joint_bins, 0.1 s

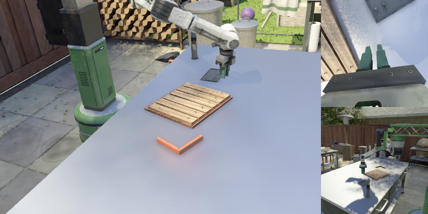R joints 49 93 -122 89 -74 61 -128, 780 -36 831, -13 12 -98, 35 94 7, 16. Torso joints 408. Base. Camera 1254 -1514 1559, -44 75 -50, 89 45 -10

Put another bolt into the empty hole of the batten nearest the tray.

116 120 130 111 143 148 113 30 128 128 128 128
